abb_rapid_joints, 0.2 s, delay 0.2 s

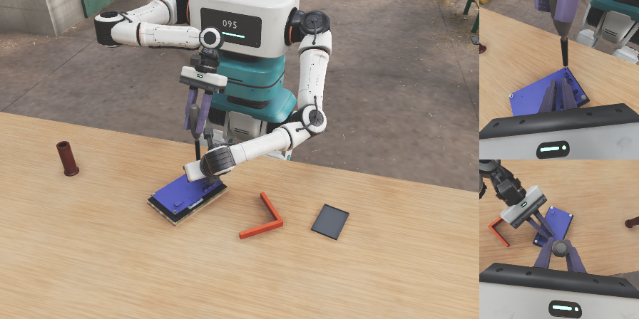R joints 94 11 -89 118 -111 99 -70, 407 3 200, 46 -3 -89, -8 -100 0, 30. L joints 55 17 -52 61 -88 99 87, 453 35 66, -45 -52 -72, -76 65 0, 14. Torso joints 340. Base. Camera 1254 525 893, -71 -31 -64, -41 91 1
T_ROB_R: MoveAbsJ [94.4,11.1,-88.7,117.9,-110.9,99.2,-70.4], vmax, fine, tool0;
T_ROB_R: g_MoveTo 30.5;
T_ROB_L: MoveAbsJ [55.4,16.6,-51.6,61.4,-87.9,99.3,86.7], vmax, fine, tool0;
T_ROB_L: g_MoveTo 13.6;
Set_torso [340.1];
Set_base [0.0,0.0,0.0];

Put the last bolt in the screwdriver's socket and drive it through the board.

T_ROB_R: MoveAbsJ [94.2,11.1,-89.0,118.0,-111.2,99.0,-70.4], vmax, fine, tool0;
T_ROB_R: g_MoveTo 0.4;
T_ROB_L: MoveAbsJ [55.4,16.7,-51.5,61.5,-87.9,99.3,86.7], vmax, fine, tool0;
